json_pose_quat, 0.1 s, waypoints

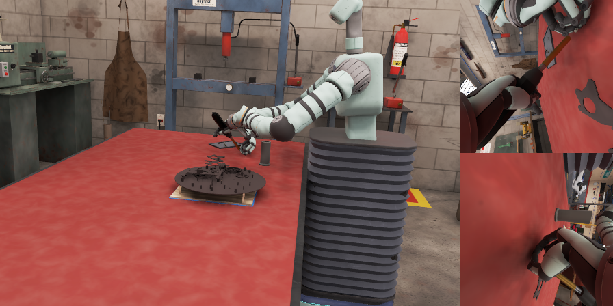R 479 -71 3, 57 31 -76, -58 80 -11, 0, tips 15 35 90, 17 45 91, 6 38 53. L 582 8 94, 74 0 -67, -15 97 -17, 0, tips 14 -58 96, 17 -62 106, 4 -32 101. Base. Camera 215 1853 501, 16 -96 -25, -98 -17 5
{"right": {"position": [0.479, -0.071, 0.003], "rotation": [0.344, -0.308, 0.886, 0.055], "gripper": 0.000, "thumb": [0.015, 0.035, 0.090], "index": [0.017, 0.045, 0.091], "middle": [0.006, 0.038, 0.053]}, "left": {"position": [0.582, 0.008, 0.094], "rotation": [0.403, -0.104, 0.908, -0.047], "gripper": 0.000, "thumb": [0.014, -0.058, 0.096], "index": [0.017, -0.062, 0.106], "middle": [0.004, -0.032, 0.101]}, "base": [0.000, 0.000, 0.000]}

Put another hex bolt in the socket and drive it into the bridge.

{"right": {"position": [0.478, -0.071, 0.002], "rotation": [0.343, -0.307, 0.886, 0.055], "thumb": [0.016, 0.040, 0.088], "index": [0.017, 0.040, 0.089]}, "left": {"position": [0.578, 0.004, 0.088], "rotation": [0.405, -0.106, 0.907, -0.044], "thumb": [0.018, -0.080, 0.078], "index": [0.017, -0.054, 0.104], "middle": [0.005, -0.026, 0.098]}}
